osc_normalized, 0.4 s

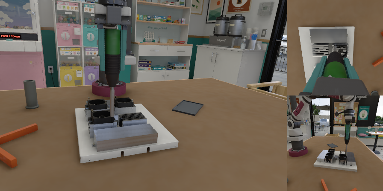R 468 -128 215, 1 0 -100, -20 -98 0, 37. Camera 949 -277 298, -85 43 -30, 43 90 5

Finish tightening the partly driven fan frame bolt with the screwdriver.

[0.000, 0.000, 0.000, 0.000, 0.000, 0.000, 0.32]
